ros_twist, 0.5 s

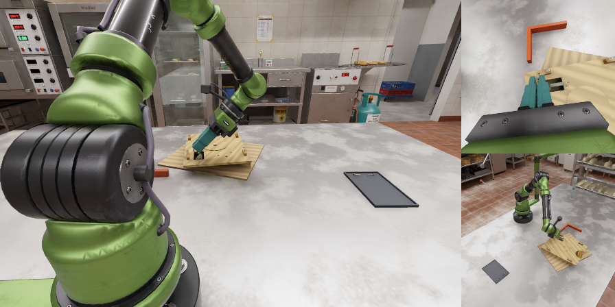R 388 -47 76, -9 70 -71, 99 10 -3, 6. Camera -174 -122 314, 90 -2 -43, -3 -100 -1

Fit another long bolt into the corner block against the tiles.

twist: {linear: {x: -0.001, y: 0.018, z: -0.008}, angular: {x: 0.00, y: 0.00, z: 0.00}}
gripper: {position: 0.006}
